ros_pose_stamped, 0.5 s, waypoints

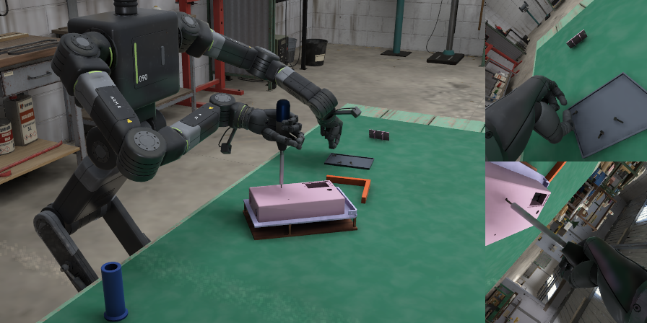R 525 -20 228, 86 -50 -12, 48 86 -16, 0, tips 16 47 122, 23 58 124, 6 53 124, -10 37 75, -22 36 73. L 440 493 36, -1 9 -100, 12 -99 -9, 2, tips 18 -35 106, 18 -60 108, 7 -43 74, -10 -40 66, -21 -39 59. Base. Camera 1086 -1271 719, -46 81 -37, 87 49 -1
right_pose: {position: {x: 0.5246, y: -0.0204, z: 0.2275}, orientation: {x: 0.136, y: 0.736, z: -0.222, w: 0.625}}
right_gripper: {position: 0.0000}
right_thumb: {thumb_x: 0.0163, thumb_y: 0.0470, thumb_z: 0.1224}
right_index: {index_x: 0.0231, index_y: 0.0579, index_z: 0.1240}
right_middle: {middle_x: 0.0065, middle_y: 0.0530, middle_z: 0.1245}
right_ring: {ring_x: -0.0099, ring_y: 0.0373, ring_z: 0.0754}
right_little: {little_x: -0.0223, little_y: 0.0359, little_z: 0.0730}
left_pose: {position: {x: 0.4402, y: 0.4925, z: 0.0356}, orientation: {x: -0.997, y: -0.061, z: 0.002, w: 0.043}}
left_gripper: {position: 0.0020}
left_thumb: {thumb_x: 0.0176, thumb_y: -0.0346, thumb_z: 0.1063}
left_index: {index_x: 0.0183, index_y: -0.0602, index_z: 0.1076}
left_middle: {middle_x: 0.0067, middle_y: -0.0432, middle_z: 0.0743}
left_ring: {ring_x: -0.0097, ring_y: -0.0399, ring_z: 0.0660}
left_little: {little_x: -0.0210, little_y: -0.0394, little_z: 0.0594}
base: {forward: 0.0000, left: 0.0000, turn_left: 0.000}

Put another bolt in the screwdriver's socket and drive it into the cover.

right_pose: {position: {x: 0.5244, y: -0.0198, z: 0.2248}, orientation: {x: 0.139, y: 0.743, z: -0.218, w: 0.617}}
right_gripper: {position: 0.0004}
right_thumb: {thumb_x: 0.0162, thumb_y: 0.0534, thumb_z: 0.1198}
right_index: {index_x: 0.0228, index_y: 0.0572, index_z: 0.1239}
right_middle: {middle_x: 0.0061, middle_y: 0.0497, middle_z: 0.1231}
right_ring: {ring_x: -0.0101, ring_y: 0.0412, ring_z: 0.0657}
right_little: {little_x: -0.0214, little_y: 0.0394, little_z: 0.0597}
left_pose: {position: {x: 0.4397, y: 0.4926, z: 0.0352}, orientation: {x: -0.997, y: -0.060, z: 0.002, w: 0.043}}
left_gripper: {position: 0.0021}
left_thumb: {thumb_x: 0.0176, thumb_y: -0.0341, thumb_z: 0.1056}
left_index: {index_x: 0.0183, index_y: -0.0599, index_z: 0.1075}
left_middle: {middle_x: 0.0066, middle_y: -0.0433, middle_z: 0.0738}
left_little: {little_x: -0.0208, little_y: -0.0395, little_z: 0.0594}
base: {forward: 0.0002, left: -0.0005, turn_left: 0.000}
